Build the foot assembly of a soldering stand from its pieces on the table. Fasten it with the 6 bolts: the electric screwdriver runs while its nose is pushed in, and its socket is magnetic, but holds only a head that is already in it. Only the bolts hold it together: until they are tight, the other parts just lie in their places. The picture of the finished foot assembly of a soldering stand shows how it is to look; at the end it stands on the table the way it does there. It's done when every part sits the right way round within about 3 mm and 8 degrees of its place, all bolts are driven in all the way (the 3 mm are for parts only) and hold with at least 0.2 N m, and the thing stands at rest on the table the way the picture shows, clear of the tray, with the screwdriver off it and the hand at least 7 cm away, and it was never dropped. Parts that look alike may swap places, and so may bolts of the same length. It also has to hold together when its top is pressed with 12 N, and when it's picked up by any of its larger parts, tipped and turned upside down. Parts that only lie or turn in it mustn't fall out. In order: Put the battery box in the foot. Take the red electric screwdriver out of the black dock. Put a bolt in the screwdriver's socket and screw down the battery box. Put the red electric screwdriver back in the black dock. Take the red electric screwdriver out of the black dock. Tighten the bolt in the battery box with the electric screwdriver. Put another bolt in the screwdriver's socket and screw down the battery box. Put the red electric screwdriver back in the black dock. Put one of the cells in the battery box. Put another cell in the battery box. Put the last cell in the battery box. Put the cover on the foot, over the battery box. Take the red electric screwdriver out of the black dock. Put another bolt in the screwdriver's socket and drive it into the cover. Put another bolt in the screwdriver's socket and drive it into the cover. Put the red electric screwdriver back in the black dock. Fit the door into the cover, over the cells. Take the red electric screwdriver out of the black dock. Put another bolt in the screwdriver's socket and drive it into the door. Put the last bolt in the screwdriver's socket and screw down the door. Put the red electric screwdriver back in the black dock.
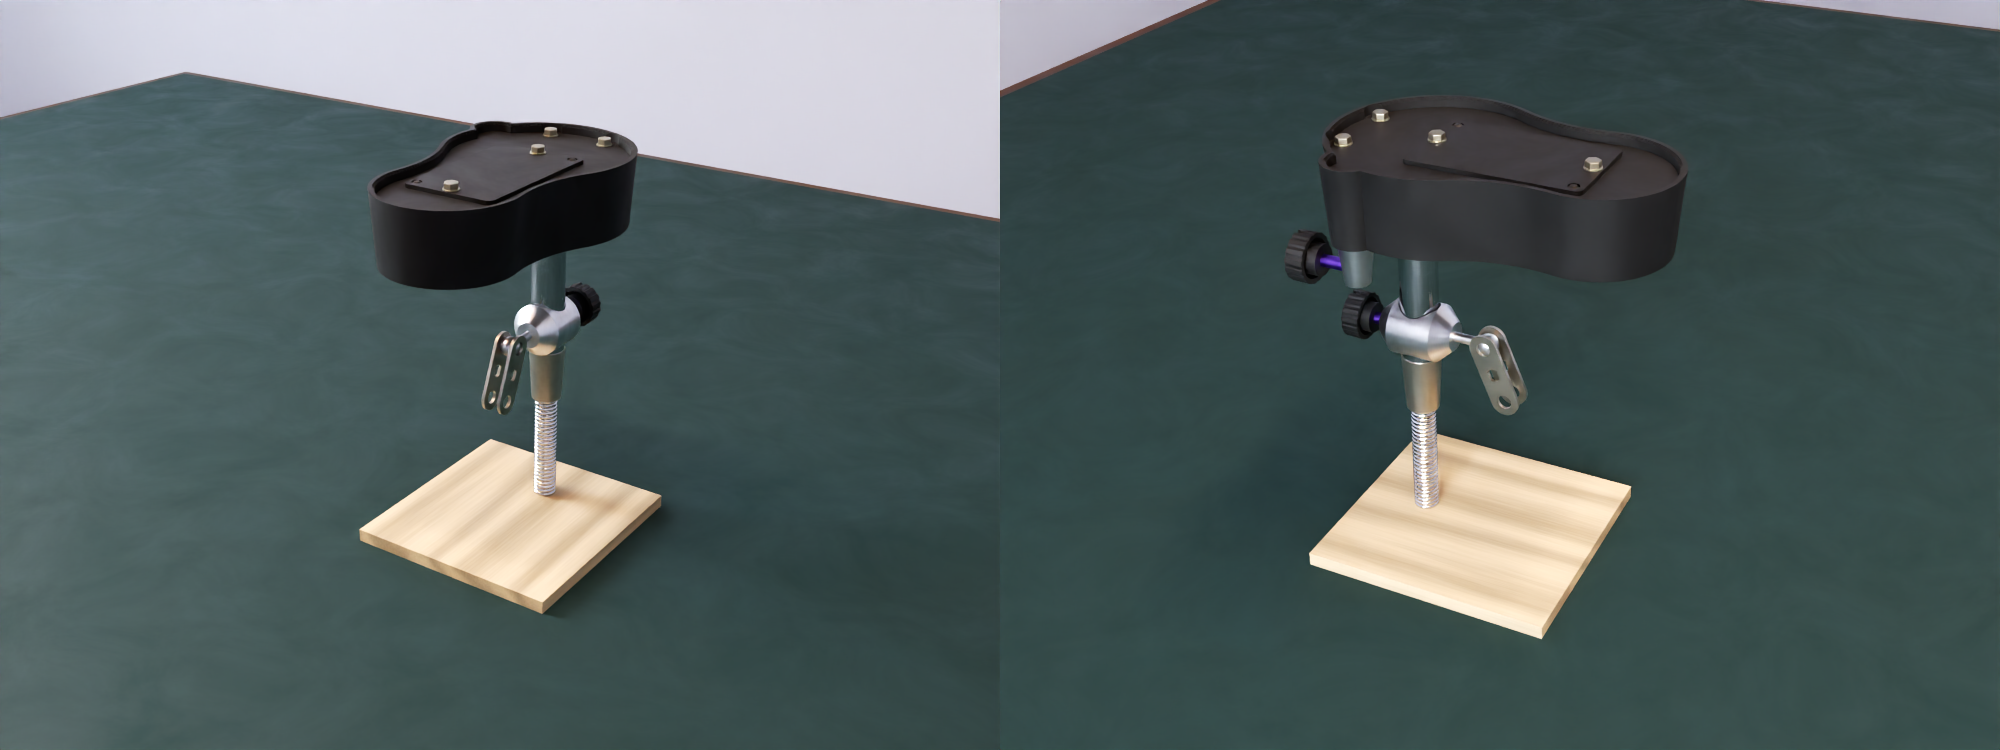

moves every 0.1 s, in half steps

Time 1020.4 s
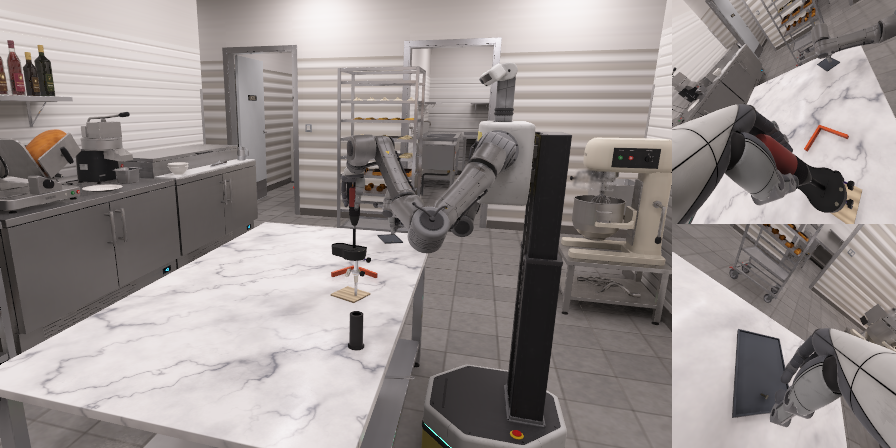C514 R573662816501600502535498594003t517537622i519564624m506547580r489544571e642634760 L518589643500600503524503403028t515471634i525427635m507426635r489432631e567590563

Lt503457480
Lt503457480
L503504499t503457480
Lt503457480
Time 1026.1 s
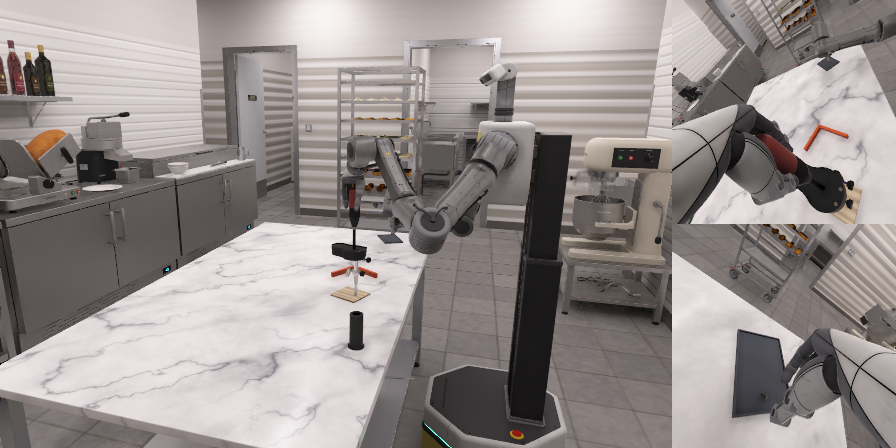C514 R573662816501600502535498594003t517537622i519564624m506547580r489544571e642634760 L518590643500600503524503403028t515471634i526427635m508425635r489432631e567591563

L503500499t506457480
L503494499t506457480
L504490500t506457480
L504486500t506457480
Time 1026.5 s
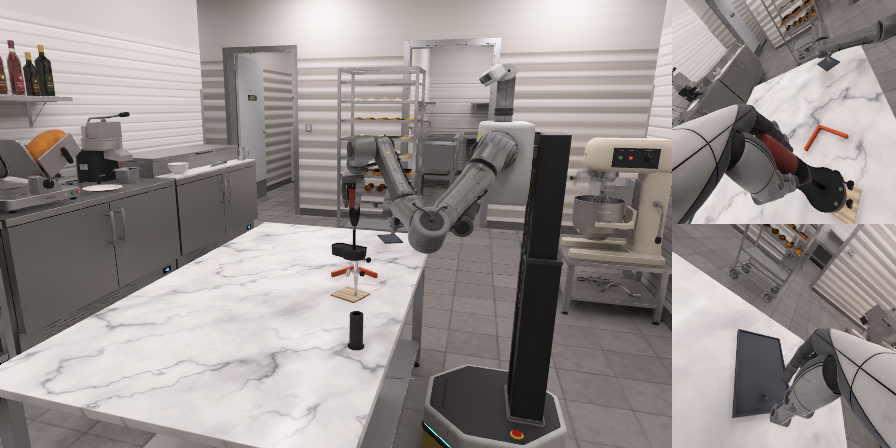C514 R573662816501600502535498593003t517537622i519564624m506547580r489544571e642634760 L518589643500600503524502403028t515471634i526427635m508425635r489432631e567590563

L504482502t506457480
L504480502t506457480
Lt506457480
L502492501t506457480
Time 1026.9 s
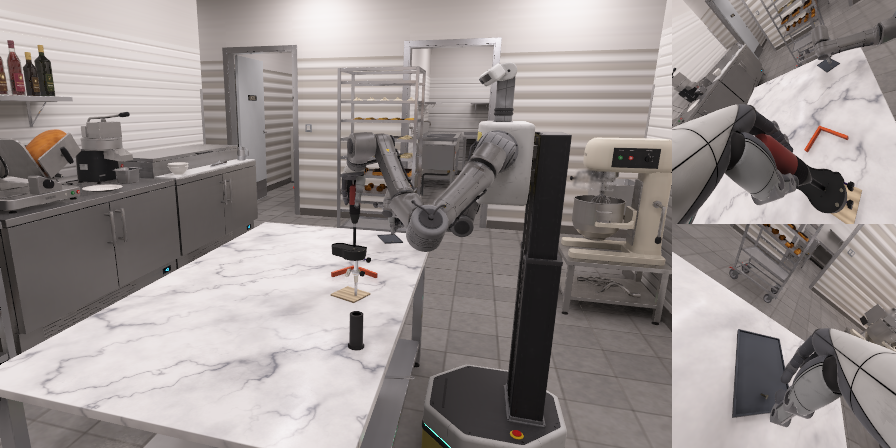C514 R573662816501600502535498593003t517537622i519564624m506547580r489544571e642634760 L518587643500600502524502403028t515471634i526427635m508425635r489432631e566589563

Lt506457480
Lt506457480
Lt506457480
Lt506457480
Lt506457480
Lt507457480
Lt507457480
Lt507457480
Lt507457480
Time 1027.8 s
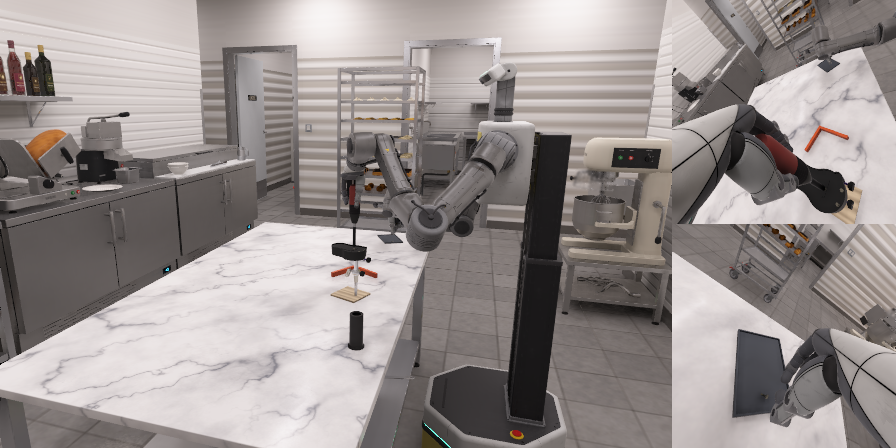C514 R573662816501600502535498593003t517537622i519564624m506547580r489544571e642634760 L518587643500600502524502403028t515471634i526427635m508425635r489432631e565588563

L504486502t507457480
L504474500t507457480
L504466500t507457480
L502466501t507457480
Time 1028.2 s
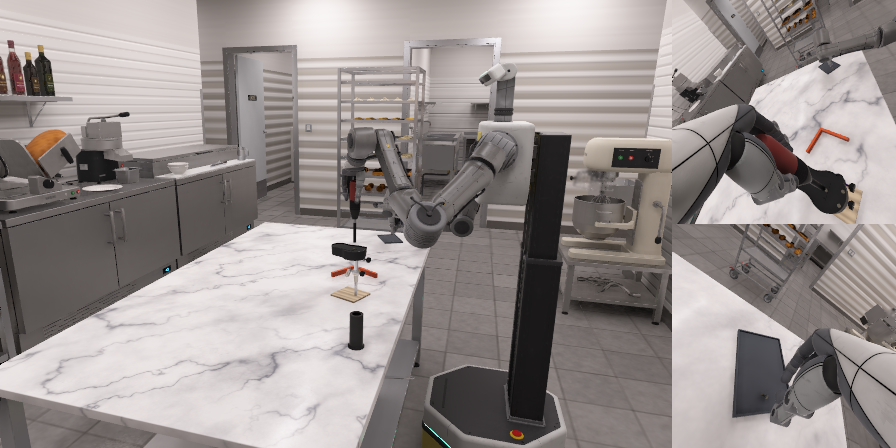C514 R573662816501600502535498593003t517537622i519564624m506547580r489544571e642634760 L518582643500600503524502403028t515471634i526427635m508425635r489432631e564586563

L502476501t507457480
Lt507457480
Lt507457480
Lt507457480
Lt507457480
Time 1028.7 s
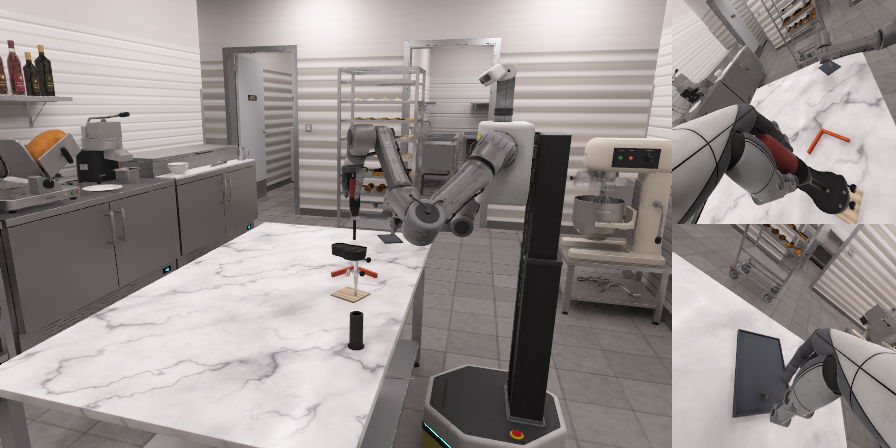C514 R573662816501600502535498593003t517537622i519564624m506547580r489544571e642634760 L518580643500600502524502403028t515471634i526427635m508425635r489432631e563585563

L504494502t507457480
Lt507457480
Lt507457480
Lt507457480
Lt507457480
Lt507457480
Lt508457480
Lt508457480
Lt508457480i496528489
Lt508457480
Lt508457480
Lt508457480
Lt508456480
Lt508456480
Lt508456480
Lt508456480
Lt508456480
Lt508456480
Lt508456480
Lt508456480
Lt508456480
Lt508456480
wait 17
R502502501
R499510502
